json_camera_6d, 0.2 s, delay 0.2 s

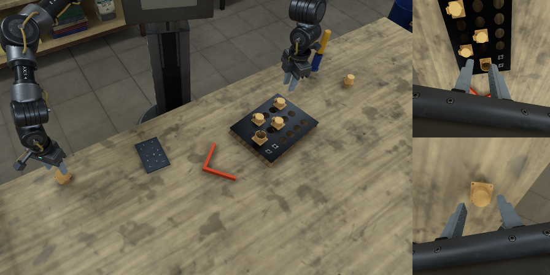R -527 109 1100, -2 60 80, -94 -28 18, 53. L 300 -192 1129, -3 60 80, 35 75 -56, 27. Base. Camera 1047, 3 -60 -80
{"right": {"position": [-0.527, 0.109, 1.100], "rotation": [-0.327, 0.750, -0.574, -0.945, -0.276, 0.178], "gripper": 0.053}, "left": {"position": [0.300, -0.192, 1.129], "rotation": [0.935, -0.266, 0.234, 0.353, 0.753, -0.555], "gripper": 0.027}, "base": [0.000, 0.000, 0.000]}

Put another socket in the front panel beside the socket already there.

{"right": {"position": [-0.527, 0.115, 1.107], "rotation": [-0.327, 0.750, -0.574, -0.945, -0.276, 0.178], "gripper": 0.053}, "left": {"position": [0.300, -0.192, 1.129], "rotation": [0.935, -0.266, 0.234, 0.353, 0.753, -0.555], "gripper": 0.027}, "base": [0.000, 0.000, 0.000]}
